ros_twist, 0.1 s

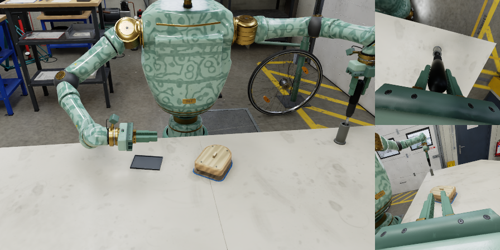R 453 -160 149, 0 100 -7, 100 0 0, 17. L 360 629 238, 0 0 -100, 0 100 0, 35. Camera 1355 -145 756, -84 10 -53, 11 99 0

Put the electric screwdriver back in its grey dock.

right_twist: {linear: {x: 0.000, y: 0.000, z: 0.000}, angular: {x: 0.00, y: 0.00, z: 0.00}}
right_gripper: {position: 0.017}
left_twist: {linear: {x: 0.000, y: -0.009, z: -0.081}, angular: {x: 0.00, y: 0.00, z: 0.00}}
left_gripper: {position: 0.025}
